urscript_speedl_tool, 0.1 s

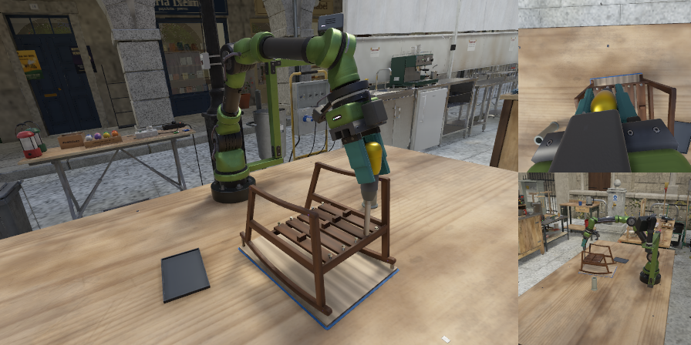R 183 177 432, 23 93 -29, -78 0 -62, 39. Camera 416, -3 35 94, 100 9 0

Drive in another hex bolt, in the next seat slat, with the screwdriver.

speedl(in_tool([-0.002, 0.001, 0.005, 0.00, 0.00, 0.00]), a=5)
rq_move(177)
